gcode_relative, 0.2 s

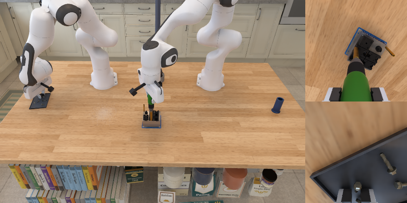R 219 -721 16, 0 0 -100, 95 -31 0, 10. L 466 -26 189, 0 0 -100, -88 -47 0, 35. Camera 1416 6 894, -79 -2 -61, -2 100 0

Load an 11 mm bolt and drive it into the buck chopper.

T2 G91 G1 X0.0 Y0.0 Z-0.5 A0.0 B0.0 C0.0 S0.0
